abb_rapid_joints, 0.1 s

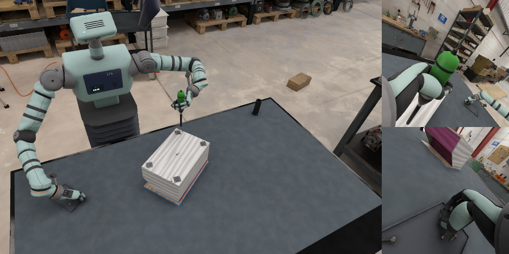R joints 34 44 -26 70 114 -77 -35, 503 -261 0, -14 17 -98, 49 87 8, 0, tips 15 34 89, 16 45 90, 5 36 57. L joints 1 77 15 119 144 -48 46, 418 261 365, -8 -96 -27, -100 7 5, 0, tips 12 -35 103, 18 -39 103, 4 -37 101. Torso joints 248. Base. Camera 1314 -112 1151, -64 34 -69, 42 90 5
T_ROB_R: MoveAbsJ [33.6,44.1,-26.3,69.7,114.4,-76.6,-34.7], vmax, fine, tool0;
T_ROB_R: g_MoveTo 0.0;
T_ROB_R: Set_thumb [15.4,33.6,88.7];
T_ROB_R: Set_index [16.4,45.2,89.8];
T_ROB_R: Set_middle [5.4,36.2,56.8];
T_ROB_L: MoveAbsJ [1.3,77.4,14.7,119.0,144.4,-47.8,46.4], vmax, fine, tool0;
T_ROB_L: g_MoveTo 0.0;
T_ROB_L: Set_thumb [12.4,-34.6,102.6];
T_ROB_L: Set_index [17.5,-39.4,103.5];
T_ROB_L: Set_middle [3.9,-37.2,101.3];
Set_torso [248.1];
Set_base [0.0,0.0,0.0];

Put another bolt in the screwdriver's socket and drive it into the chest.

T_ROB_R: MoveAbsJ [33.6,44.1,-26.3,69.3,114.3,-76.6,-34.8], vmax, fine, tool0;
T_ROB_R: Set_thumb [15.4,36.7,87.3];
T_ROB_R: Set_index [16.5,42.5,88.8];
T_ROB_R: Set_middle [5.4,36.2,54.2];
T_ROB_L: MoveAbsJ [1.4,77.7,14.6,119.0,144.3,-47.8,46.5], vmax, fine, tool0;
T_ROB_L: Set_thumb [18.6,-54.5,94.5];
T_ROB_L: Set_index [15.5,-20.8,92.3];
T_ROB_L: Set_middle [4.0,-36.1,100.7];
Set_base [0.0,-0.2,0.0];
